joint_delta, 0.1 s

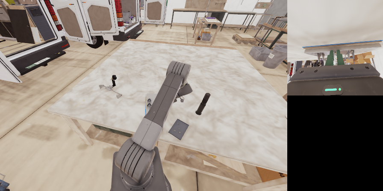R joints 39 72 50 44 89 -132, 566 -270 34, 14 78 -61, -98 18 0, 10. Torso joints 448. Base. Camera -85 -13 736, 72 -10 -68, -13 -99 0

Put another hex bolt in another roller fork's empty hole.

R506493495497512504500 B500500500
